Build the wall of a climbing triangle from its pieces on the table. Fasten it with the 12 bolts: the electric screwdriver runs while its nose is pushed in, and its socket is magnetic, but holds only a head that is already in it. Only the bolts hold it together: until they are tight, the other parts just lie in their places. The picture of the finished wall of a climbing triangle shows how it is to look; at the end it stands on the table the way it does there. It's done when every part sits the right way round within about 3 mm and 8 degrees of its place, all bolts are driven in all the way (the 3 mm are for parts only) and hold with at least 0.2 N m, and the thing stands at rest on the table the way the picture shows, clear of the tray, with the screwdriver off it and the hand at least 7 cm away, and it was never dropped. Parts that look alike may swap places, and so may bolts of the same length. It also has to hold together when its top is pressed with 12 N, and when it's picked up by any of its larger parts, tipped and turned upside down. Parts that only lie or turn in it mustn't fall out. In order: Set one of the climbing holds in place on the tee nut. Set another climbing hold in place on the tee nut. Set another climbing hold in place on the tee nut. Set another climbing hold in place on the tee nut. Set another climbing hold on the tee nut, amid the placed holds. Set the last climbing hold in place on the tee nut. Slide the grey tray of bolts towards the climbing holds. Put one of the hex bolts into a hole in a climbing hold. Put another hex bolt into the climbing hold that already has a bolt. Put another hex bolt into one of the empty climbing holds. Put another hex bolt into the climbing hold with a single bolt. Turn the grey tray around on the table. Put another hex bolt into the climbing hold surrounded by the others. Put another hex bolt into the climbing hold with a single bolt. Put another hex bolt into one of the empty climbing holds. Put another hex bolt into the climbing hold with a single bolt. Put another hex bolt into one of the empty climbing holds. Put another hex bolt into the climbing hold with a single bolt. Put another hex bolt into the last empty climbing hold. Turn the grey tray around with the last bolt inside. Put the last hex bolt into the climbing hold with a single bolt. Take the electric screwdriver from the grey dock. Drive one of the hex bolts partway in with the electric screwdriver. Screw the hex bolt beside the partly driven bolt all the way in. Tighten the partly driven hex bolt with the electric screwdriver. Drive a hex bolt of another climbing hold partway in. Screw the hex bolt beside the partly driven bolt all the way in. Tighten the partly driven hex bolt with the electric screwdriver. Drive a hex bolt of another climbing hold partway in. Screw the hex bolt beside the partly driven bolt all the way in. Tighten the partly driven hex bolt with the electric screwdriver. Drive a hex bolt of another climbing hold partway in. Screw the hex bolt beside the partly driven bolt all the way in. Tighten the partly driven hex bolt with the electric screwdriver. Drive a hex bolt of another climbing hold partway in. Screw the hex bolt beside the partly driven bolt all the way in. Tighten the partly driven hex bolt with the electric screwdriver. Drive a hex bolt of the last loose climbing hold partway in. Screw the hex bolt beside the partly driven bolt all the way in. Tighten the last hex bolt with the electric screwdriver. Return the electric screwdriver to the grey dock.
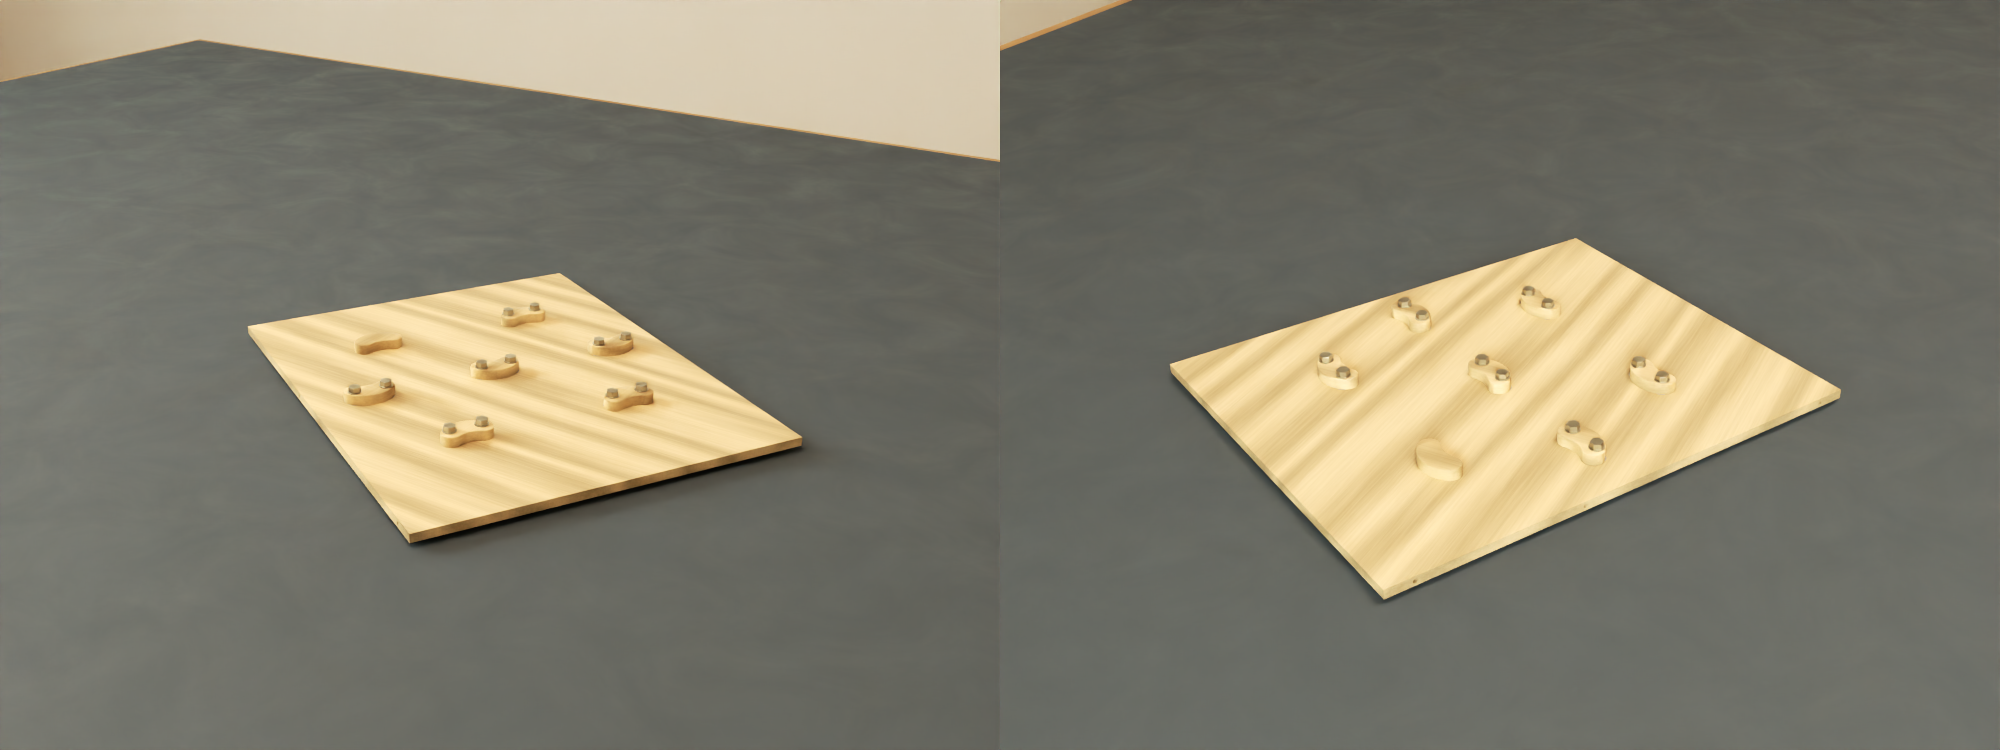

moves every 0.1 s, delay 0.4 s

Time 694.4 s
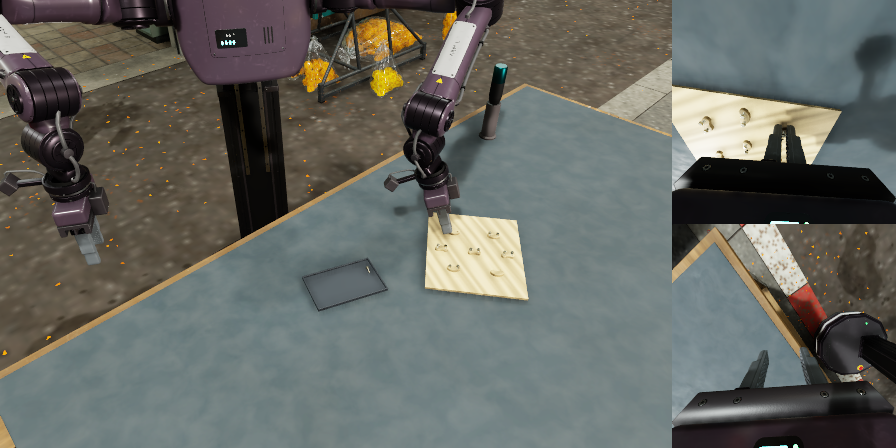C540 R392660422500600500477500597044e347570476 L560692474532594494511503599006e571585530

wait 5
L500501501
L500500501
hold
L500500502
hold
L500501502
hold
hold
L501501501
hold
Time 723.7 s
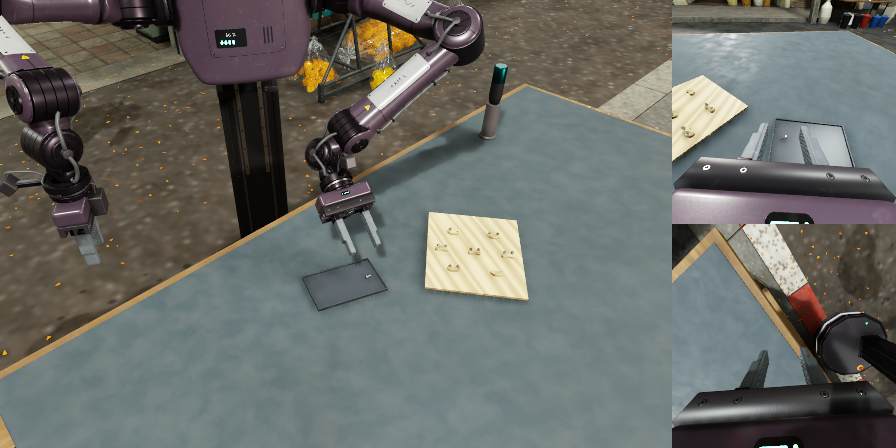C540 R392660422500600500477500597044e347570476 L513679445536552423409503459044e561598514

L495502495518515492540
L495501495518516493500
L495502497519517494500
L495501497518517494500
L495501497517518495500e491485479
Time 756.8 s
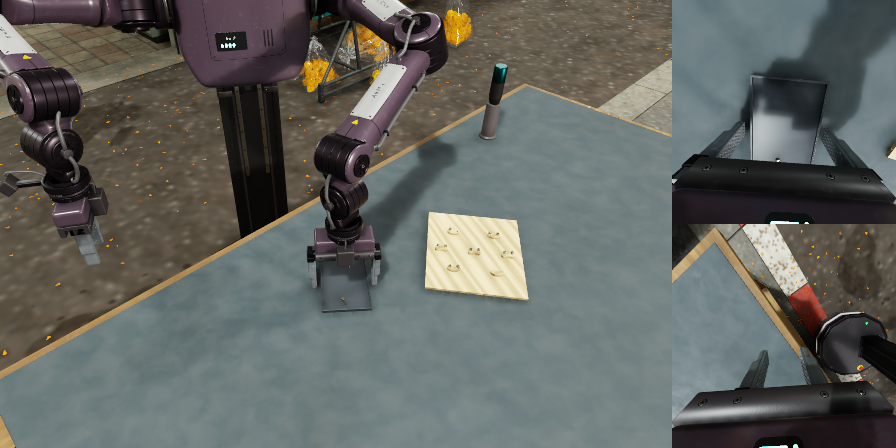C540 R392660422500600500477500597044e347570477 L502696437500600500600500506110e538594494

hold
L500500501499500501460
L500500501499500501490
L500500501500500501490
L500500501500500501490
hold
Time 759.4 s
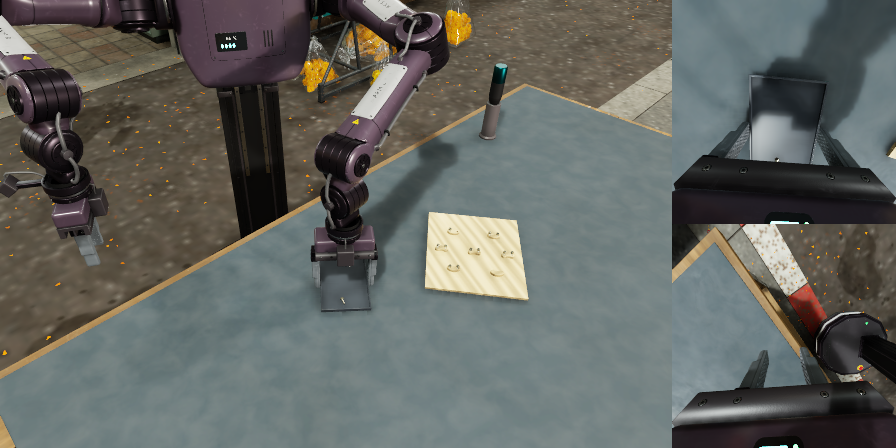C540 R392660421500600500477500597044e347570477 L502695437500600500600500504096e538594494

L500494500499525500500e494492496
Re504500497 L500495501500526500500
L500496501500526500500e493493496
Re503504498 L501497502500526500500
L501495500499526500500e493490496
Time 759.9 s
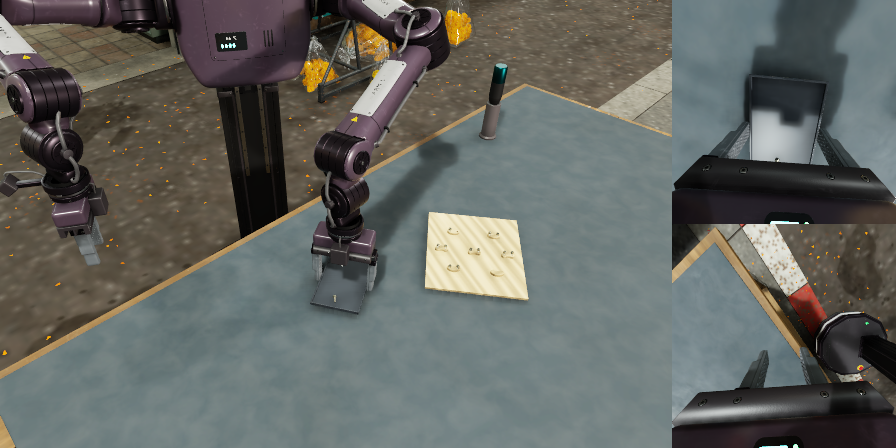C540 R392660422500600500477500597044e347570477 L502694437499600500595500468096e538592494

Re503504498 L501498503500524499500
L499494499499522500500e492492496
Re503504498 L500498503500517500500
L500496500499512500500e494495497
Re503504498 L502501503500507500500
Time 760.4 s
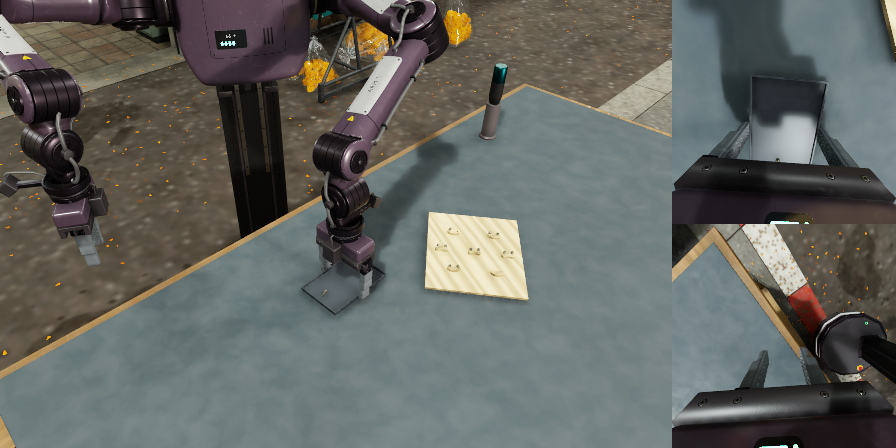C540 R392659421500600500477500597044e347569477 L502694437500600500567500426096e536588493

L501501501500503500500e494501497
Re503504498 L502502503501501500500
L500498501e496500498
hold
hold
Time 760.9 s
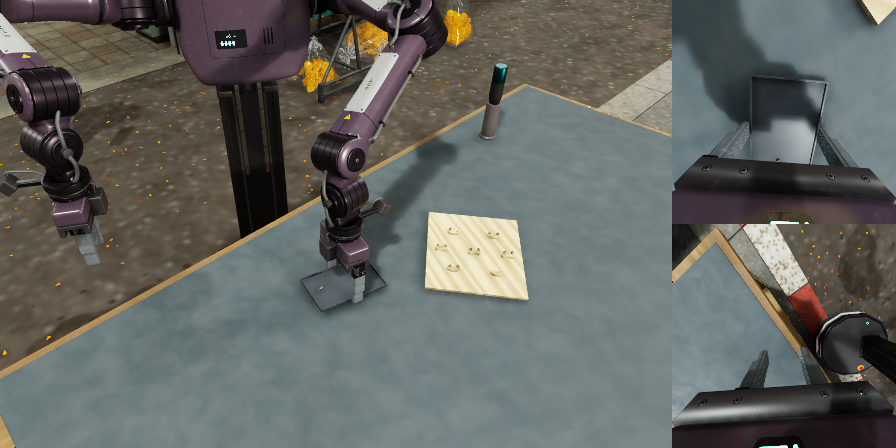C540 R392660422500600500477500597044e347569477 L502695436500600500547500412096e535586492

hold
hold
hold
hold
hold
hold
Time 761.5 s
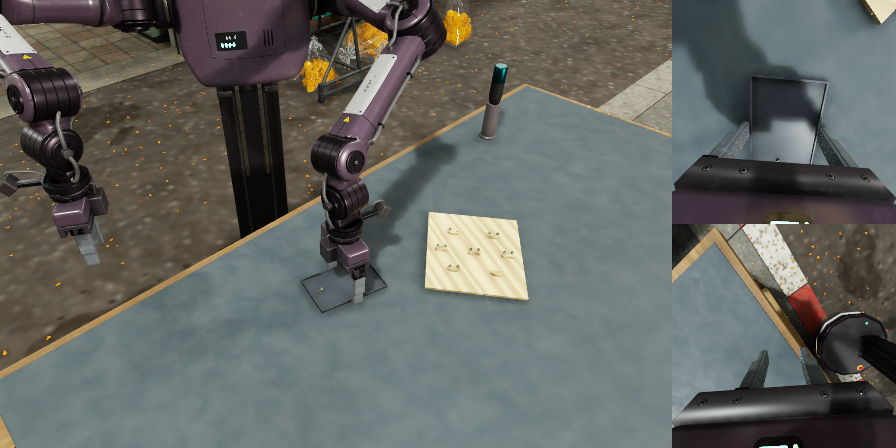C540 R392660422500600500477500597044e347570477 L502695436500600500546500411096e534586492

hold
hold
hold
hold
hold
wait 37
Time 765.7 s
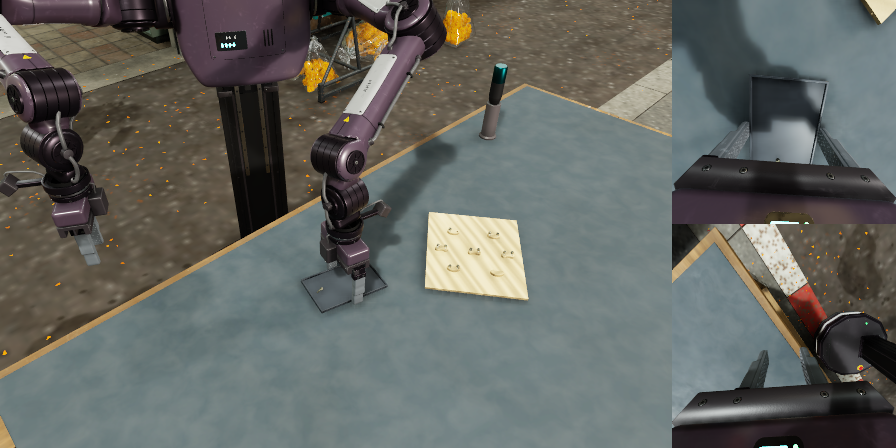C540 R392660422500600500477500597044e347570477 L502695436500600500546500411096e534586492

hold
hold
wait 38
L501500502500500500514
hold
hold
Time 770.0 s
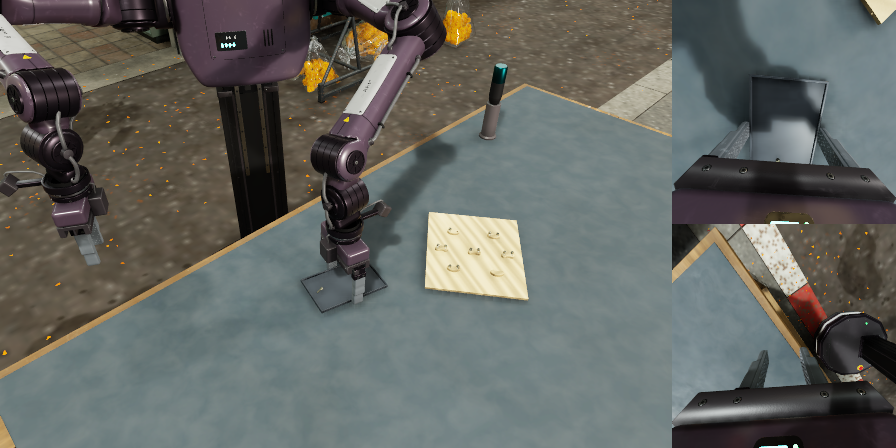C540 R392660422500600500477500597044e347570477 L502695436500600500546500411096e534586492

hold
hold
hold
L500497502
L500491502
L500481501
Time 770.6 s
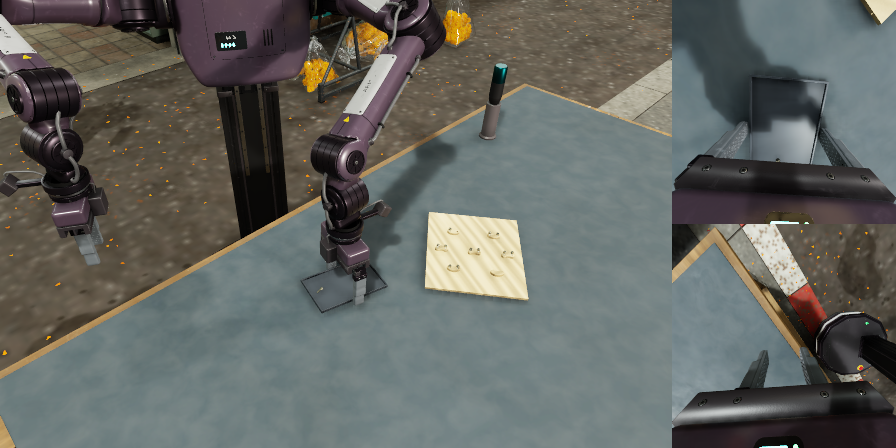C540 R392660422500600500477500597044e347570477 L502696436500600500546500411109e534586492

L501471501499501500500
L501469501498503500500
L500475500496506498500e501482503
L498485500494511496460
L496493500492516494460
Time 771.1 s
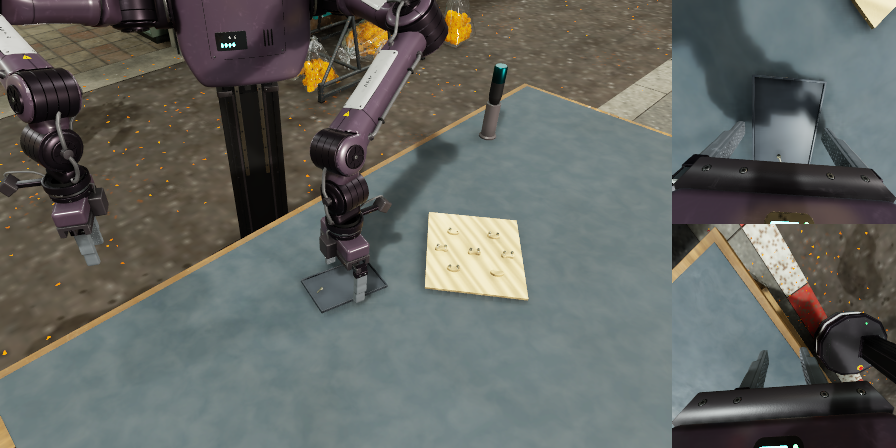C540 R392660422500600500477500597044e347570477 L502692437500600500546500411110e535584492

L497497499490519492460
L497499497489520491500
L496499497489521490460e497500498
L495499498490521489460e498504497
L495500499490520488460e497507497
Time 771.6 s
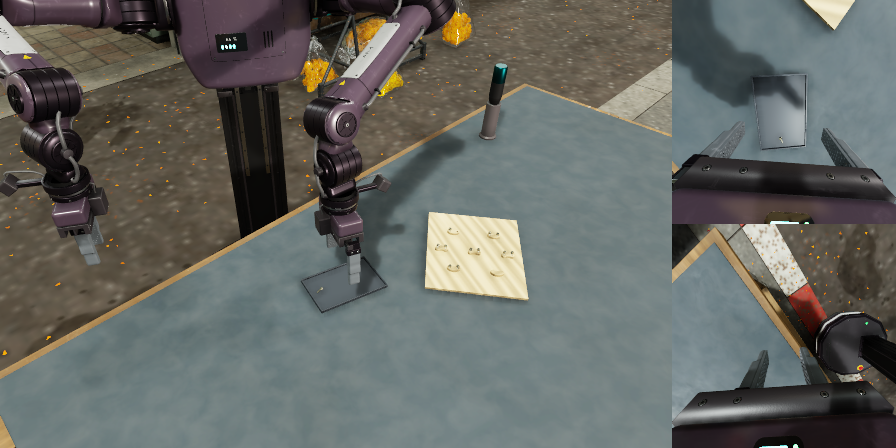C540 R392660422500600500477500597044e347570477 L501681436505599491530489405110e538575494

L495499499490519487460
L495498499491519485460
L495497498492519484460e484500492
L496499499492518483470e488509493
L496499499492518483500e488511493
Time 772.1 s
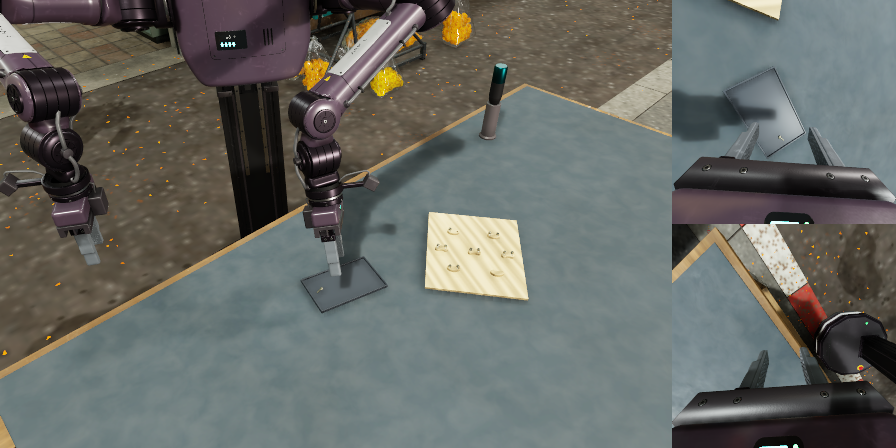C540 R392660422500600500477500597044e347570477 L498681434516593467488469406070e537574494

L496498499493517482500e487513493
L496497499494516481500
L494498499494515480500
L494497499494514480500
L495497500495513480500
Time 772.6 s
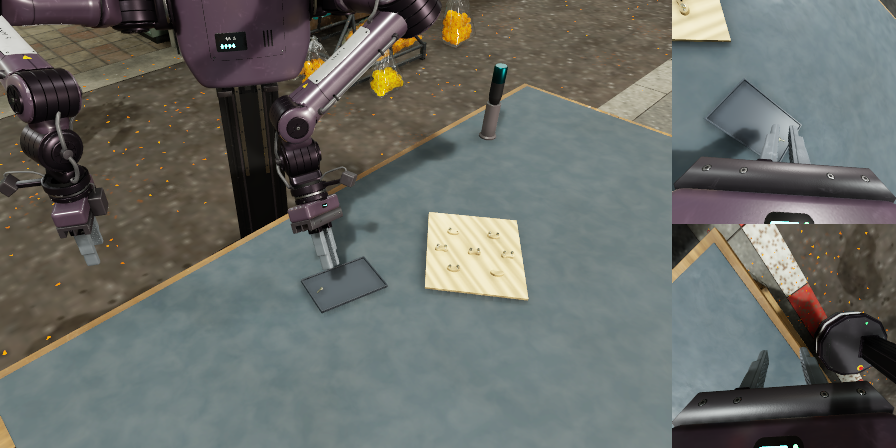C540 R392660422500600500477500597044e347570477 L495680433527579446446466423013e530576491

L496498500495511482500
L497503500496508485500
L498511500497506488500e483520497
Re503499498 L499517501498504493500e494525499
L500520502499501497500e502526501
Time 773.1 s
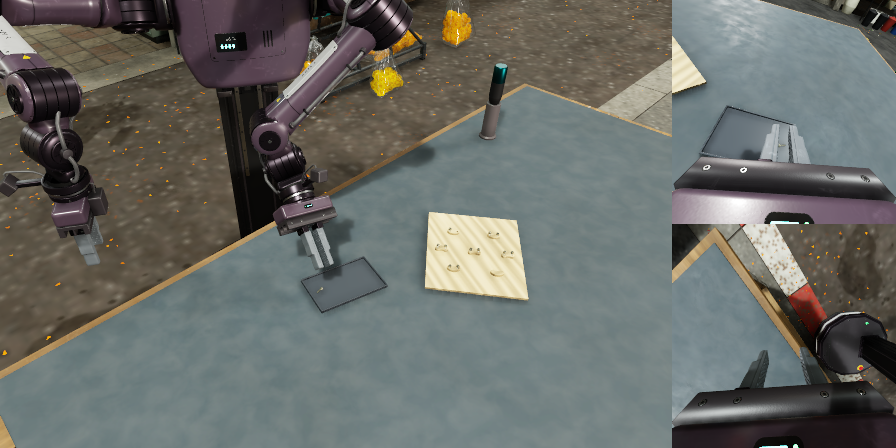C540 R392660422500600500477500597044e347570477 L492679432536561429417486446013e516579486

Re502504499 L500518502500500499500e505524501
L500513501
L500511502e503511501
hold
hold
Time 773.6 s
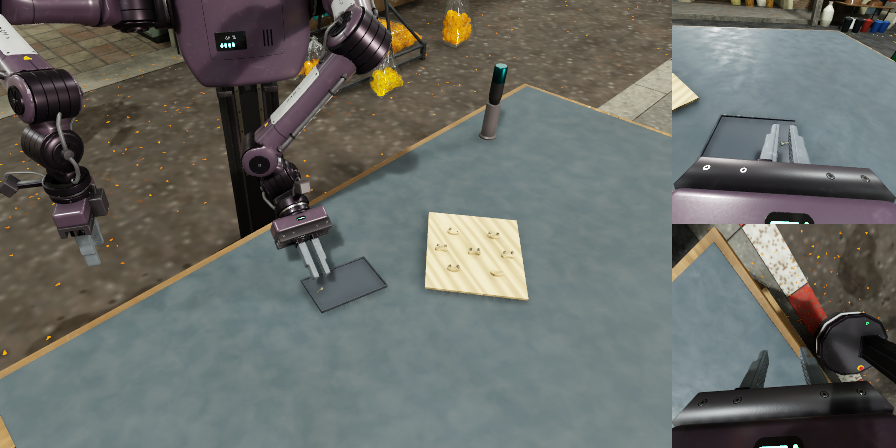C540 R392660422500600500477500597044e347569477 L491686431539551423411500455013e510591485

hold
hold
hold
hold
hold
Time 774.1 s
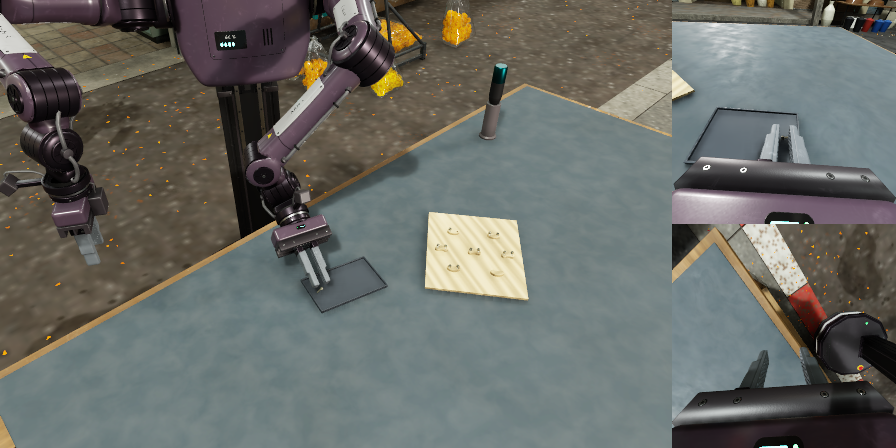C540 R392660422500600500477500597044e347569477 L491690431539550423411500455013e511595485

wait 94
L501495502
L502489501e510497501
L502479502500500501500e518495502
L501471504500499502540
L501473503501497506540
L502483502502494511540
L504494502503491516540
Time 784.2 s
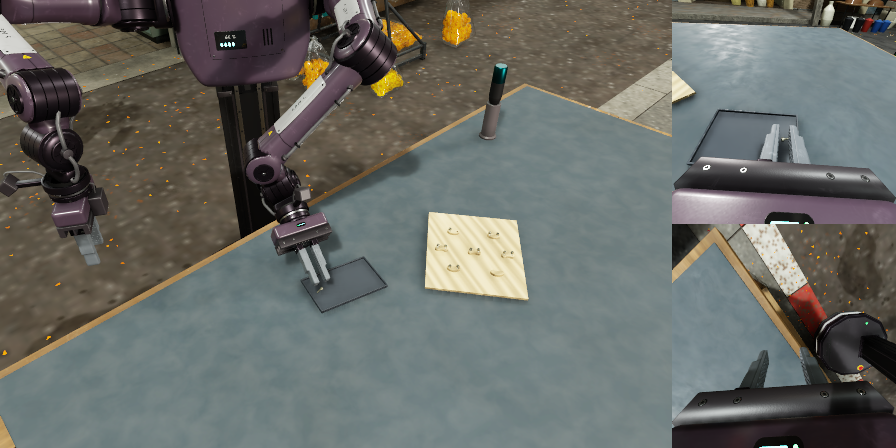C540 R392660422500600500477500597044e347569477 L491688431539550423411500455013e513595486

L505500502504488519540
L506502502505486521540
L507503503506485521540
L507503503506485520540
L506502503506484520540
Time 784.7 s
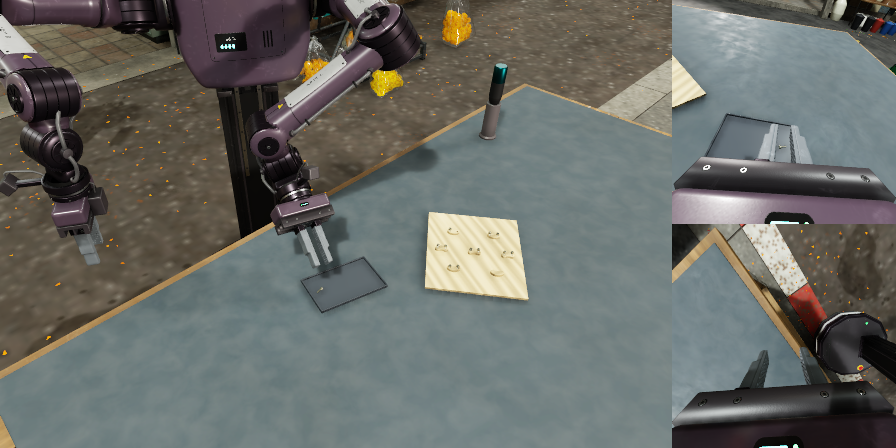C540 R392660422500600500477500597044e347570477 L492678432536559428416487447024e524588488

L506502503507482519528
L507502504508482518500
L506502504508482517500
L506502503508481516500e507503504
Re503500497 L505502504509480514500
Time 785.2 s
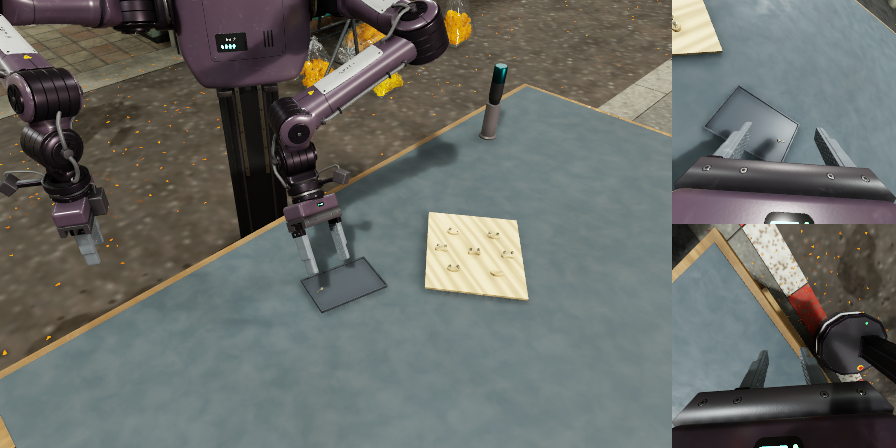C540 R392660422500600500477500597044e347570477 L495679433528578445444466424096e538589493

L505500504509479513500e502506502
L505500504510479513500
L506504505511479512500e498506499
L506501503510479510500e494497496
L505500504510480509500e493495495
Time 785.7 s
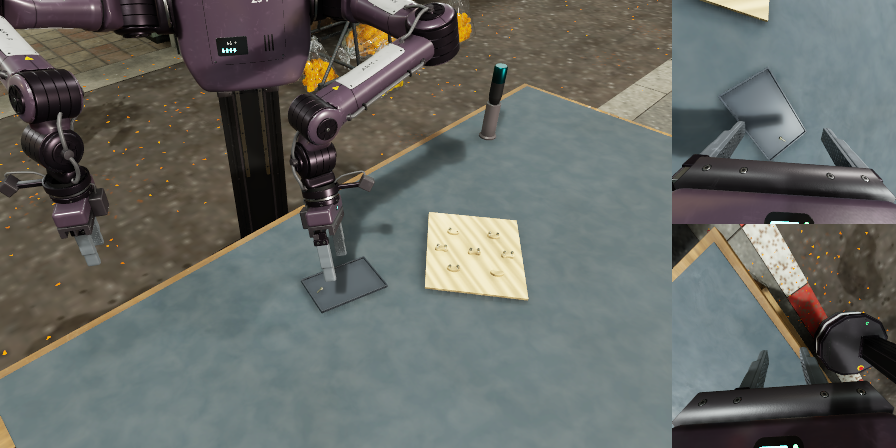C540 R392660422500600500477500597044e347571477 L498681434517593467487469406110e543590497

L504503504509483507500e492495494
Re502503498 L504507504508486505500e490497494
L503512502506490503500e489500494
Re504497497 L502519501503494502500
L502521502
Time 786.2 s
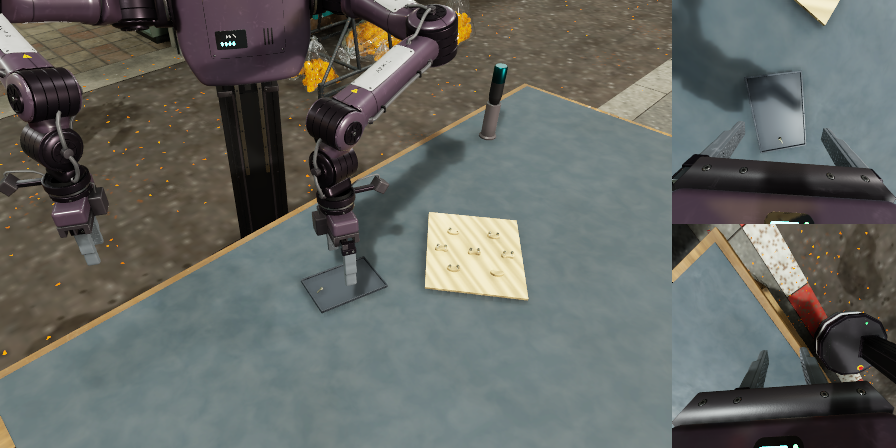C540 R392660422500600500477500597044e347569477 L501682436505599490531489406110e543591496

L501513500
L501509502500500500500
hold
L500500502
hold
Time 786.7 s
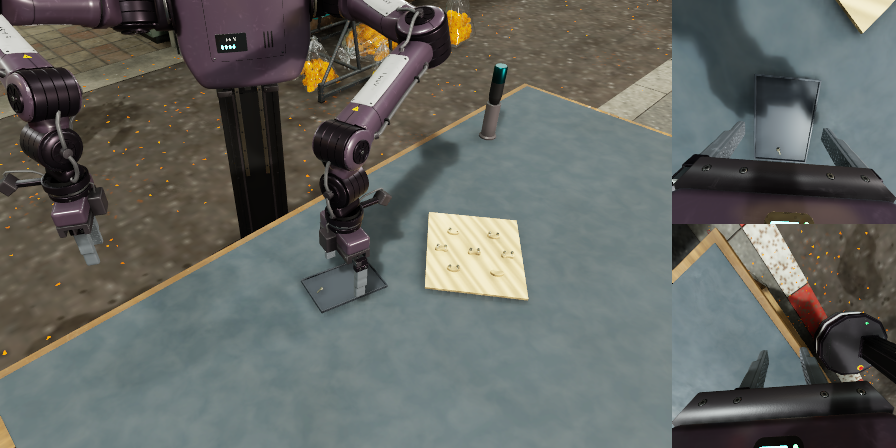C540 R392659421500600500477500597044e347570477 L502690436500600500547500411110e539592494

hold
hold
hold
hold
hold
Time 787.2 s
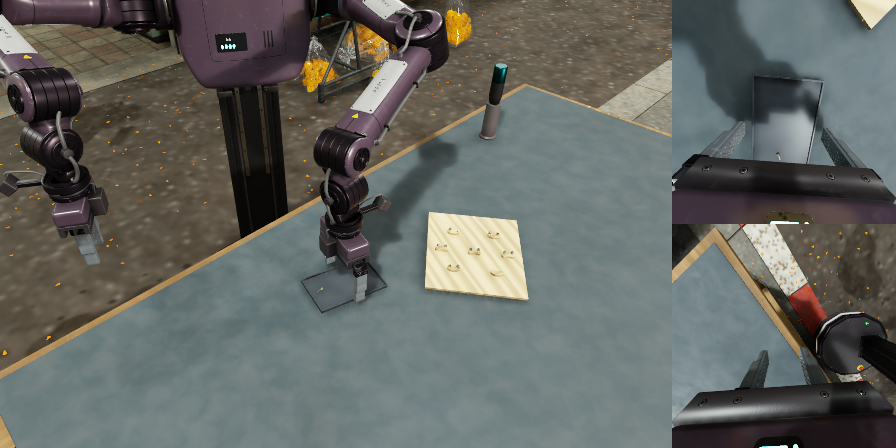C540 R392660422500600500477500597044e347570477 L502692436500600500547500411110e538593494

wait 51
L501502501
L501505502
L500507502
L500506502
L501504502
hold
hold
L500499501500500501460
L500499501500500501460
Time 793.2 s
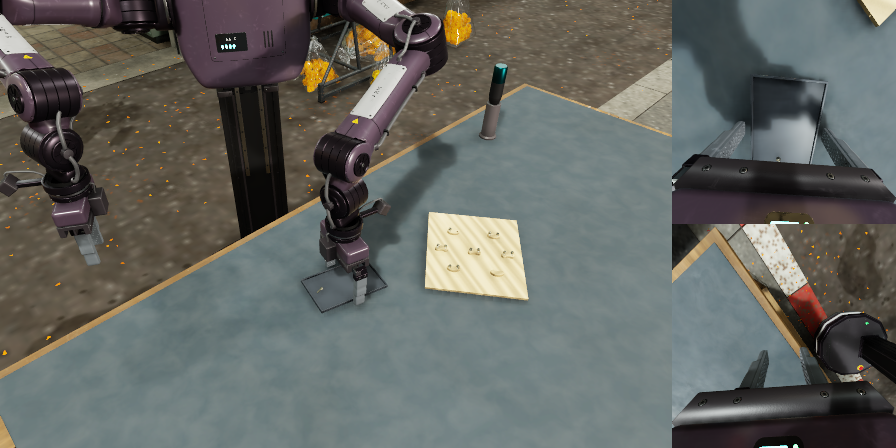C540 R392660422500600500477500597044e347570477 L502695437500600500547500411110e538595494

L501499501500500500460
hold
L500499501500500500460
L500499502500500500490
L500499502500500500490
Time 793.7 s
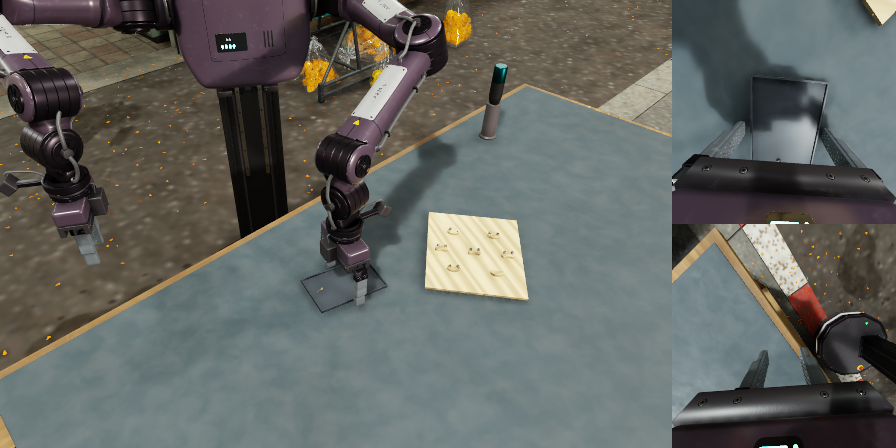C540 R392660422500600500477500597044e347570477 L502695437500600500547500411110e538595494

L500499502500500500490
hold
hold
hold
hold
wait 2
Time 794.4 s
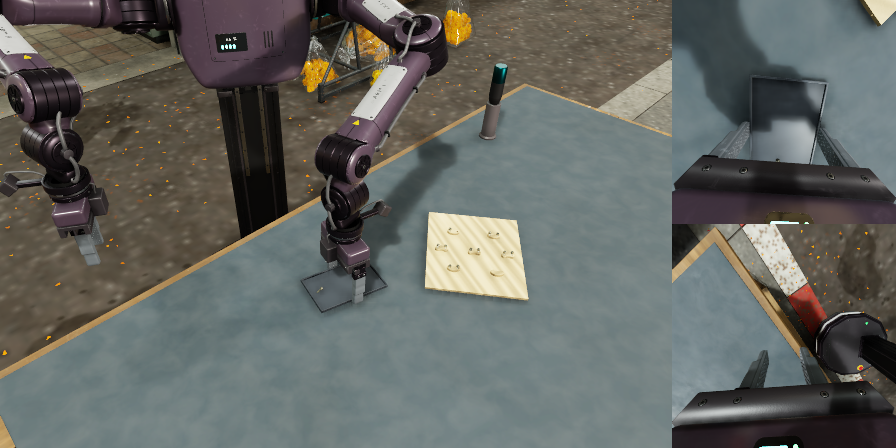C540 R392660422500600500477500597044e347570477 L502695437500600500546500411096e538595494

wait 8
L500498501
L501496501500501500500
L500495501500504500500
L500494500500508500500
L500494501499513500500
L501494501499517500500
L501495501500520500500
L500494501500523500500
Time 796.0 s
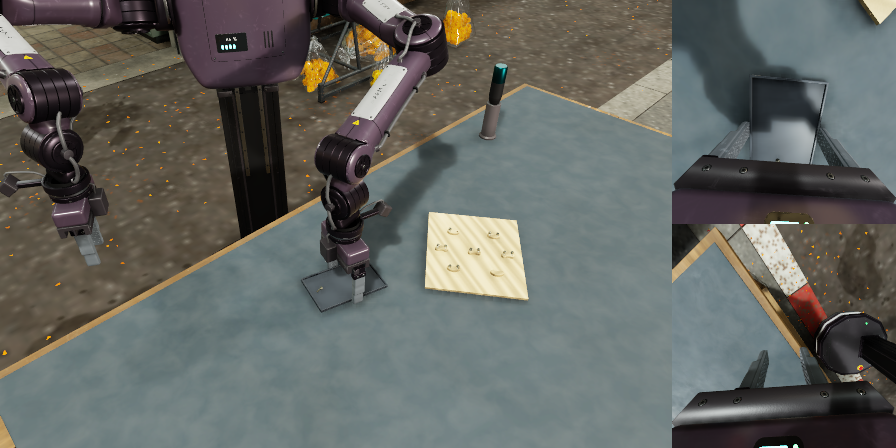C540 R392660422500600500477500597044e347570477 L502695437500600501544500410096e538595494

L500494501500524500500
L500495502500524501500
L500497502500522500500
L501497502500519500500
L501498501499515500500e494496497
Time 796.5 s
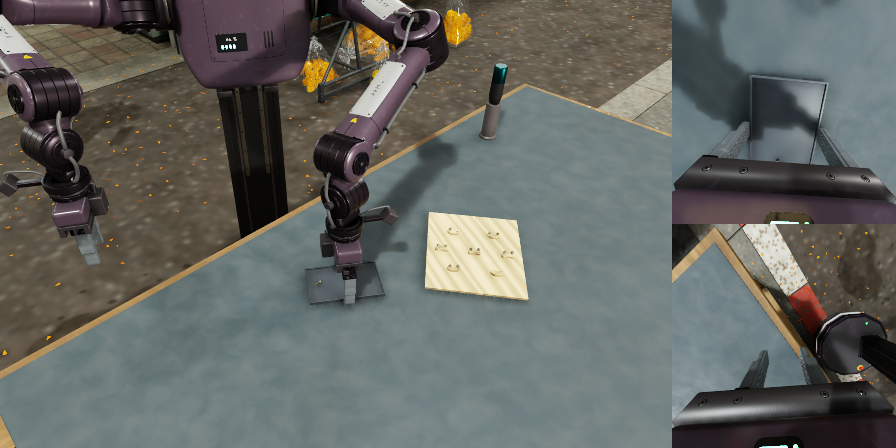C540 R392660422500600500477500597044e347570477 L502694436500600500506500400096e537592493

Re503501497 L501498500499511500500
L500500501500506500500e494500497
L500502503500503500500
L500499501
hold
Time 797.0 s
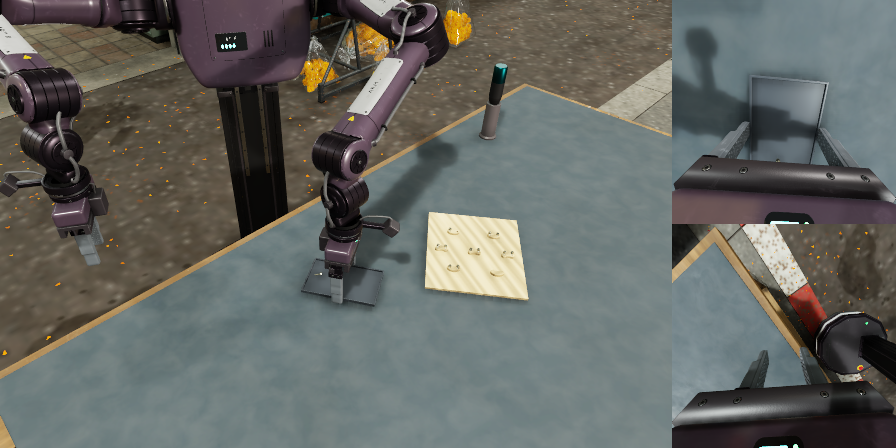C540 R392660422500600500477500597044e347569477 L502694437500600500472500404096e537590493

hold
hold
hold
hold
hold
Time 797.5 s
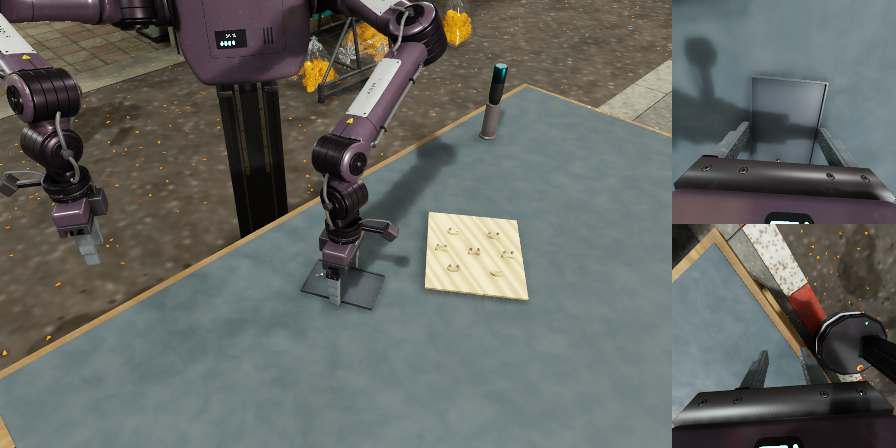C540 R392660422500600500477500597044e347569477 L502695436500600500465500406096e536590492

hold
hold
hold
hold
hold
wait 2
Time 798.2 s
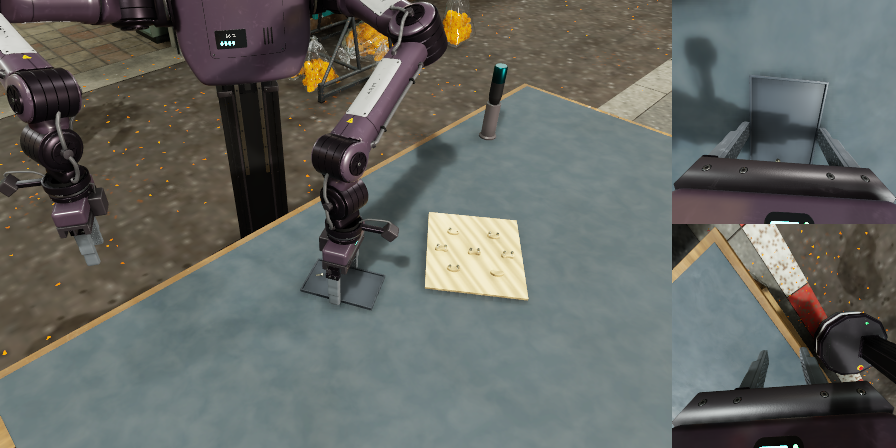C540 R392660422500600500477500597044e347569477 L502695436500600500465500406096e536590492

hold
hold
hold
hold
hold
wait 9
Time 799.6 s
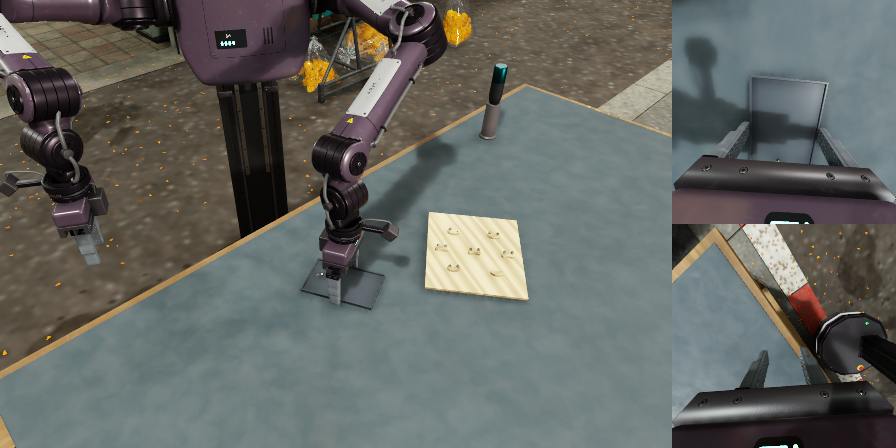C540 R392660422500600500477500597044e347569477 L502695437500600500465500406096e536590492

hold
hold
hold
hold
hold
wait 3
